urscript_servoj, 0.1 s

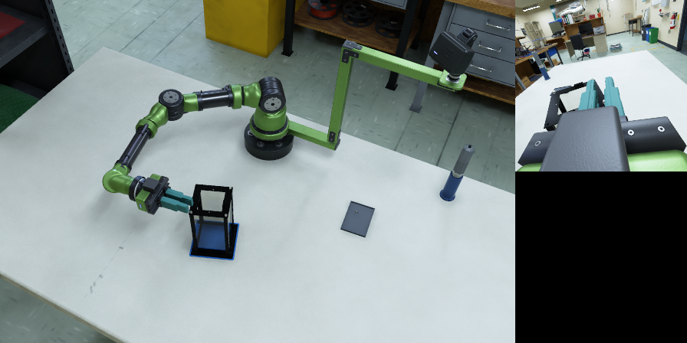R joints 54 86 83 63 -24 105 -127, 494 0 224, -9 100 4, 100 9 -2, 14. Camera 1149 536 1326, -58 -29 -76, -46 89 1
servoj([0.9474, 1.4971, 1.4508, 1.1053, -0.4189, 1.8317, -2.2094])
rq_move(216)

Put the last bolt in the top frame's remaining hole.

servoj([0.9198, 1.4195, 1.4307, 1.0738, -0.4138, 1.8886, -2.1019])
